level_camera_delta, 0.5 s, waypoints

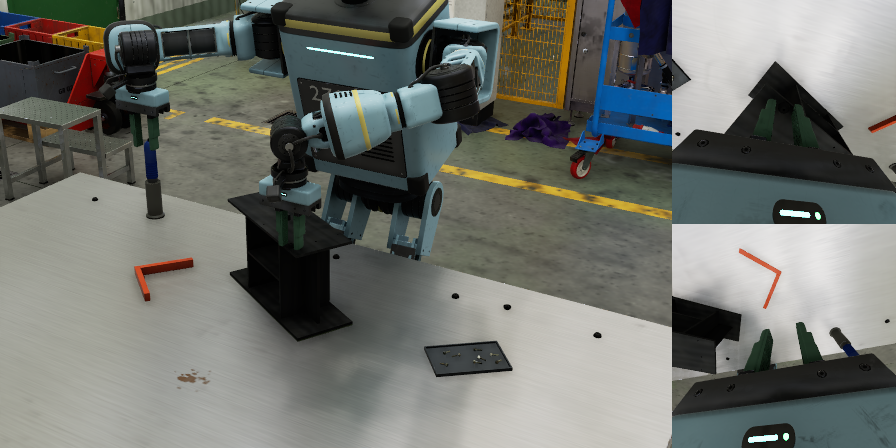R -407 670 1839, 0 100 0, -87 0 50, 34. L -81 764 1551, 0 100 0, -87 0 50, 24. Base. Camera 966, 0 42 91, 100 -1 0

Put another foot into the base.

R500500500 L507461521
